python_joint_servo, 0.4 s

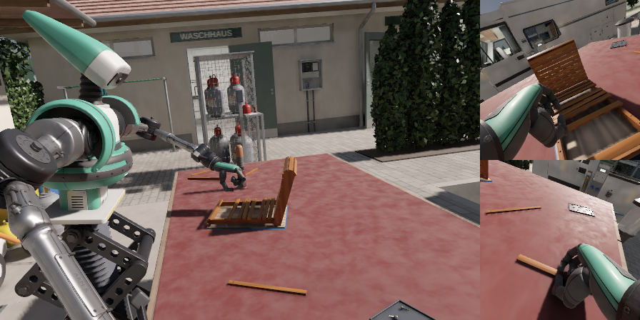R joints 5 95 -51 64 4 51 98, 328 -604 -1, -4 37 -93, 99 12 0, 2, tips 18 34 107, 19 57 108, 7 44 66, -10 41 59, -21 40 53. L joints 55 74 -74 123 36 -21 57, 473 146 84, 15 -40 -90, -90 32 -29, 4, tips 18 -33 107, 19 -60 108, 6 -44 74, -10 -40 66, -22 -39 60. Torso joints 230. Base. Camera 357 -1045 481, 11 97 -22, 99 -14 -9
right.servo_j([0.092, 1.652, -0.899, 1.113, 0.065, 0.898, 1.709])
right.gripper.move(0.002)
right.move_thumb(0.018, 0.034, 0.107)
right.move_index(0.019, 0.057, 0.108)
right.move_middle(0.007, 0.044, 0.066)
right.move_ring(-0.010, 0.041, 0.059)
right.move_little(-0.021, 0.040, 0.053)
left.servo_j([0.963, 1.296, -1.290, 2.150, 0.637, -0.374, 0.994])
left.gripper.move(0.004)
left.move_thumb(0.018, -0.033, 0.107)
left.move_index(0.019, -0.060, 0.108)
left.move_middle(0.006, -0.044, 0.074)
left.move_ring(-0.010, -0.040, 0.066)
left.move_little(-0.022, -0.039, 0.060)
torso.move(0.230)
base.move(0.000, 0.000, 0.000)

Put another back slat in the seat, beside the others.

right.servo_j([0.091, 1.688, -0.912, 1.141, 0.093, 0.898, 1.705])
right.gripper.move(0.000)
right.move_thumb(0.017, 0.036, 0.105)
right.move_index(0.019, 0.054, 0.106)
left.servo_j([0.959, 1.312, -1.284, 2.159, 0.634, -0.385, 1.009])
left.move_thumb(0.018, -0.034, 0.107)
left.move_little(-0.021, -0.039, 0.060)
